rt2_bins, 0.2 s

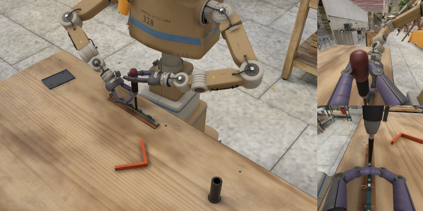R 378 17 56, 12 86 -50, 99 -14 0, 0, tips 0 -6 129, 0 4 130. L 366 32 221, 14 -98 -11, -99 -14 1, 8, tips 0 -11 149, 0 -36 157. Base. Camera 1352 844 1178, -61 -42 -67, -56 83 -1

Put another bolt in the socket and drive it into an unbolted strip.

0 128 128 128 128 128 128 255 128 128 128 128 128 128 128 128 128 128 128 128 255 128 128 128 128 128 129 128 128 128
